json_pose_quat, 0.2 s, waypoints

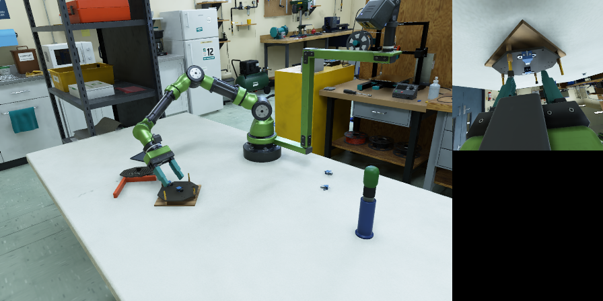R 467 20 62, -9 71 -69, -99 -13 0, 56. Camera 946 965 590, -56 -73 -38, -77 63 -6
{"arm": {"position": [0.467, 0.020, 0.062], "rotation": [0.259, -0.691, 0.609, 0.293], "gripper": 0.056}}

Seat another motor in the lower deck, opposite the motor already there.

{"arm": {"position": [0.464, 0.028, 0.052], "rotation": [0.263, -0.681, 0.619, 0.288], "gripper": 0.022}}
